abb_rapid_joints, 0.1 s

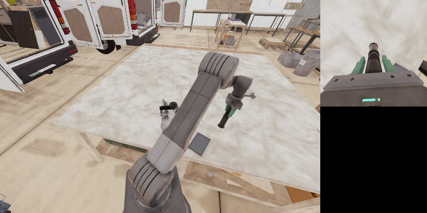R joints 50 56 55 -1 69 -130, 422 -546 148, -1 -1 -100, -98 17 1, 50. Torso joints 449. Base. Camera -86 -14 736, 73 -10 -68, -13 -99 0
MoveAbsJ [50.4,56.4,54.7,-0.6,68.6,-130.1], vmax, fine, tool0;
g_MoveTo 50.4;
Set_torso [448.5];
Set_base [0.0,0.0,0.0];

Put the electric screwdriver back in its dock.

MoveAbsJ [50.4,54.6,53.4,-0.6,71.7,-130.1], vmax, fine, tool0;
Set_base [0.1,0.2,0.0];
